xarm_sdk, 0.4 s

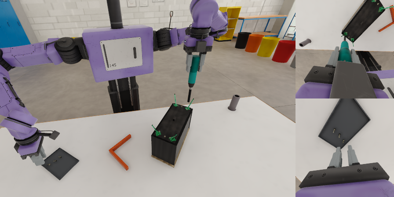R 360 -442 819, 0 -12 -99, 100 6 0, 22. L 378 250 1116, 1 0 -100, -34 -94 0, 37. Base. Camera 824 -102 1334, -79 25 -56, 33 94 -4
right.set_servo_cartesian([360.1, -442.2, 819.2, -179.9, 6.8, 93.4])
right.set_gripper_position(199)
left.set_servo_cartesian([378.2, 250.2, 1115.9, -179.8, -0.4, -19.7])
left.set_gripper_position(331)
base.move(0.0, 0.0, 0.0)

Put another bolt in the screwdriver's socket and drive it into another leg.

right.set_servo_cartesian([356.3, -445.3, 802.1, -180.1, 6.7, 91.5])
left.set_servo_cartesian([378.3, 250.3, 1116.9, -179.9, -0.3, -19.7])
left.set_gripper_position(4)
